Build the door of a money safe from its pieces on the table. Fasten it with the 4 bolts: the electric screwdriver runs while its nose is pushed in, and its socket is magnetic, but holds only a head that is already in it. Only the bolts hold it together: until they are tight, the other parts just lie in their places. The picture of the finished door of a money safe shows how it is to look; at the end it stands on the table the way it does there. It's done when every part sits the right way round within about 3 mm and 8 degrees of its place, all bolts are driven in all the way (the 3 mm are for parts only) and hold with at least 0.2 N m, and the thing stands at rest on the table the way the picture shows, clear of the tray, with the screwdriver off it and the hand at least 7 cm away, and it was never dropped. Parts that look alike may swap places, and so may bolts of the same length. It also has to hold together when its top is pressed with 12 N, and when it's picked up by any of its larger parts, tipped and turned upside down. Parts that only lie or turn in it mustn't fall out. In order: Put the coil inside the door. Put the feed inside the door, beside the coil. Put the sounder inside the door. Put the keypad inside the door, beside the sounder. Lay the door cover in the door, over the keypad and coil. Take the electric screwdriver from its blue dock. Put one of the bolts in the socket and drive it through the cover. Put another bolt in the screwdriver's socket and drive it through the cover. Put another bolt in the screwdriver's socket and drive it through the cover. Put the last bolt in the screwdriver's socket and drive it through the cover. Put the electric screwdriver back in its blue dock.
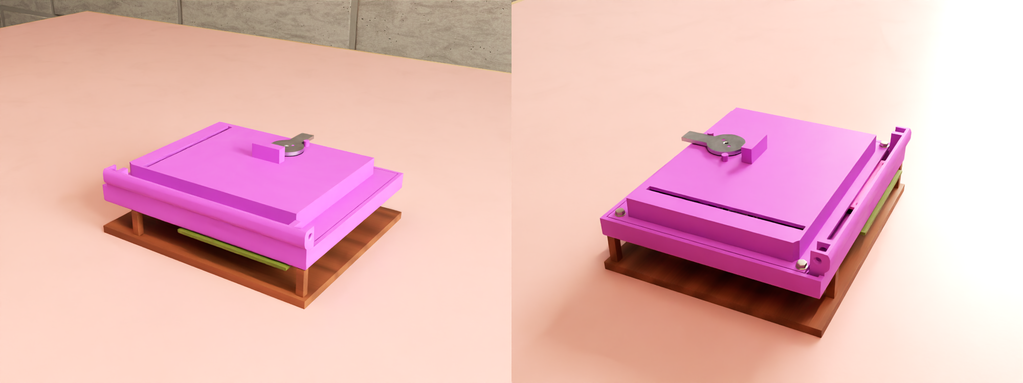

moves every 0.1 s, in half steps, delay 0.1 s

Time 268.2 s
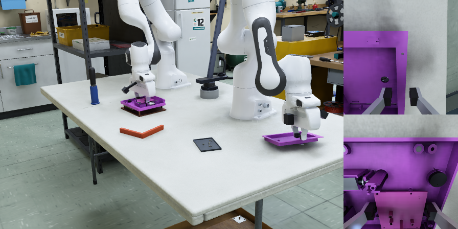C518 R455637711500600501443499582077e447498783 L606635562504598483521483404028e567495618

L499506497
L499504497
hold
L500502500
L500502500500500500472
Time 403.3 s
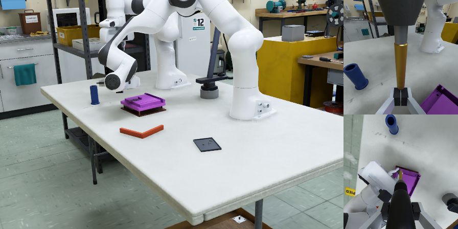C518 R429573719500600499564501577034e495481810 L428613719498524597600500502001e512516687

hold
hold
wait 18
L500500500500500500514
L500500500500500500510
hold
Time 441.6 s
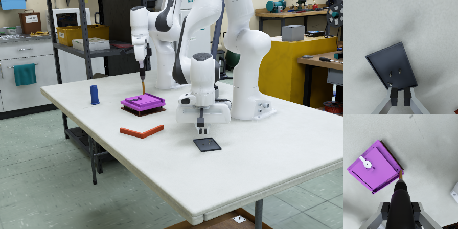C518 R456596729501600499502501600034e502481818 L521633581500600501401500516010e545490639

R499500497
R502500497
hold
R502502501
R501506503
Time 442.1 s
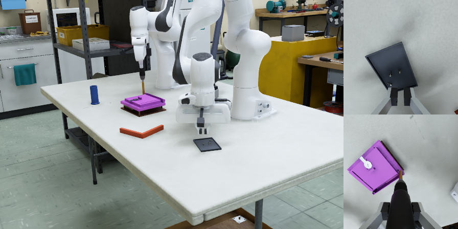C518 R455596729501600500503500600034e501481817 L521633581500600501401500516010e545490639

R501508503
R500498500
hold
hold
hold
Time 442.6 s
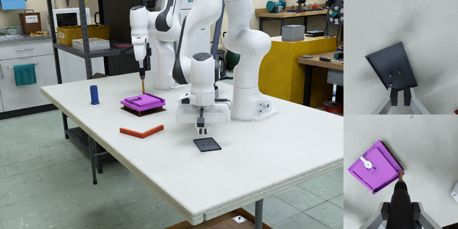C518 R455595729501600499503501600034e502481817 L521633581500600501401500516010e545490639

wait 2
R500498500
hold
R500496500
R500486500
R500478500
R500474500
R500480500
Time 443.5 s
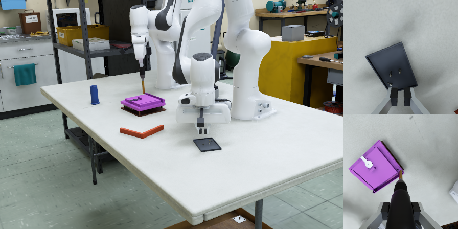C518 R455593729501600499502501600034e503482819 L521633581500600501401500516010e545490639

R500488500
hold
hold
hold
hold
hold
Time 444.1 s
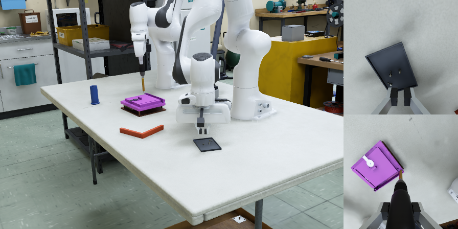C518 R455591729501600499503501600034e504482821 L521633581500600501401500516010e545490639

hold
hold
hold
hold
hold
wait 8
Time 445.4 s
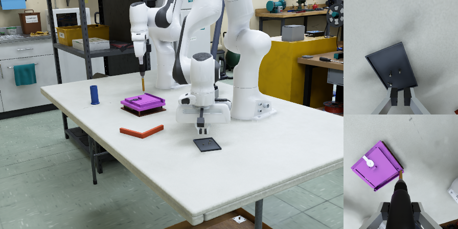C518 R455591729501600499503501600034e504482821 L521633581500600501401500516010e545490639

hold
hold
hold
hold
hold
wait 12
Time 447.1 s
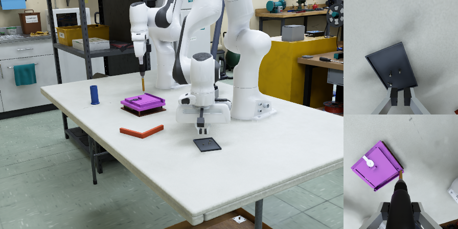C518 R455591729501600499503501600034e504482821 L521633581500600501401500516010e545490639

hold
hold
hold
hold
hold
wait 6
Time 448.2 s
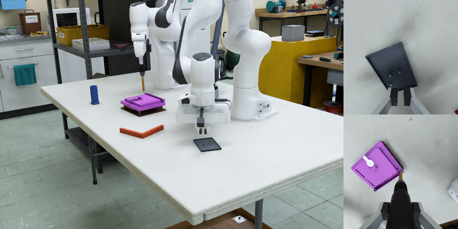C518 R455591729501600499503501600034e504482821 L521633581500600501401500516010e545490639

hold
hold
hold
hold
hold
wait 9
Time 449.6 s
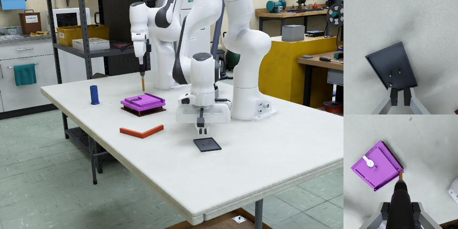C518 R455591729501600499503501600034e504482821 L521633581500600501401500516010e545490639

hold
hold
hold
hold
hold
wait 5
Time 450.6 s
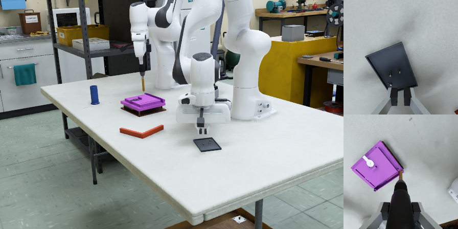C518 R455591729501600499503501600034e504482821 L521633581500600501401500516010e545490639

hold
hold
hold
hold
hold
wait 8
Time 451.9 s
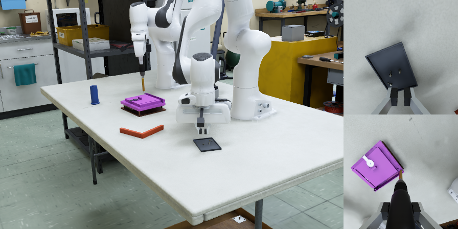C518 R455591729501600499503501600034e504482821 L521633581500600501401500516010e545490639

hold
hold
hold
hold
hold
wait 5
